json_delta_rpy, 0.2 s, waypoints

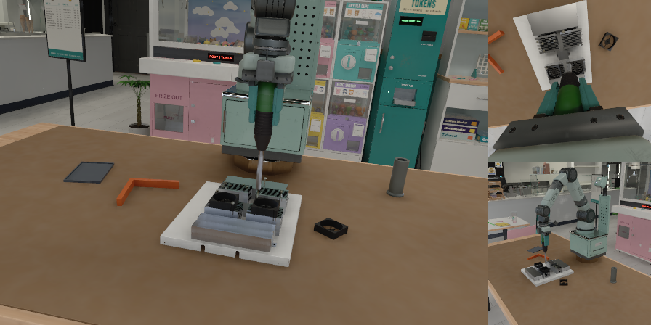R 429 47 254, 0 0 -100, 1 100 0, 37. Camera 1210 152 428, -93 -17 -33, -20 98 7

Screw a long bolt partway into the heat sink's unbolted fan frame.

{"arm": {"position": {"x": 0.4, "y": 0.9, "z": 0.0}, "grip": 0.00}}
